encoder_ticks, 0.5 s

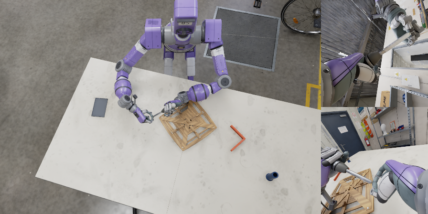R joints 57 46 -16 89 97 -61 13, 559 -194 117, -14 81 -57, 99 17 0, 0, tips 18 40 105, 20 53 107, 7 45 63, -10 43 56. L joints 86 21 -86 95 -80 -54 67, 602 -90 233, 99 -5 16, 14 73 -67, 0, tips 35 -64 102, 20 -38 66, 5 -38 66, -9 -35 60. Torso joints 356. Base. Camera 1170 -88 1689, -40 -4 -92, -1 100 -3
2699,2568,1866,3064,3154,1358,2198,0,18,40,105,20,53,107,7,45,63,-10,43,56,3030,2283,1072,3132,1134,1436,2813,0,35,-64,102,20,-38,66,5,-38,66,-9,-35,60,356,0,0,2048

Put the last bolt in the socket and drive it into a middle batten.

2699,2568,1864,3071,3150,1361,2205,0,18,43,104,20,50,105,7,45,64,-10,43,58,3029,2284,1073,3134,1139,1437,2810,0,34,-64,102,21,-47,57,6,-46,60,-10,-43,54,356,0,0,2048
